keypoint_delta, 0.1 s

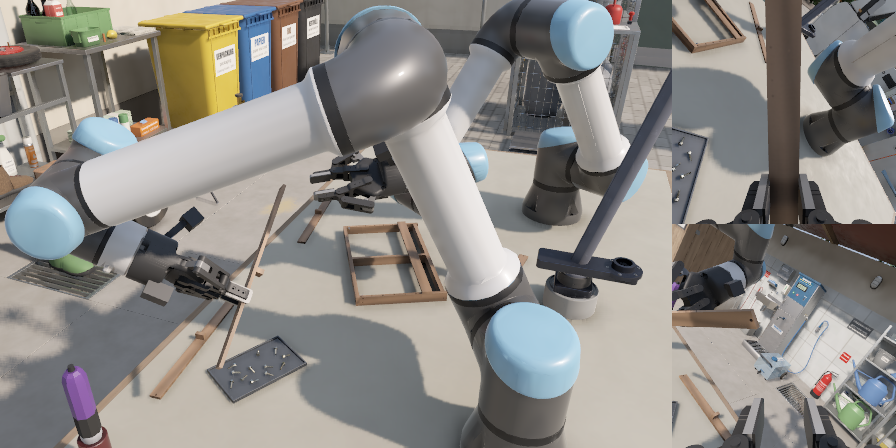R -26 416 933, -98 7 -19, -20 -54 82, 30. L -162 484 697, 85 52 6, 45 -67 -60, 19. Camera 1454, -1 47 88, 100 2 0

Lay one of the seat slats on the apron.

R500500500500500501500500501 L494507537508473522529451498
